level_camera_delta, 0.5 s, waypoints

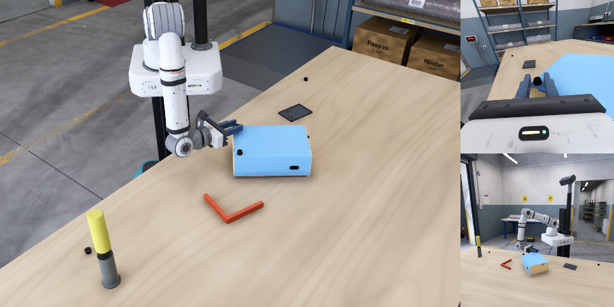R 18 872 1317, 80 8 59, 60 1 -80, 27. Base. Camera 978, 0 60 80, 100 0 0

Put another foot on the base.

R513472519492495503505 B500500500
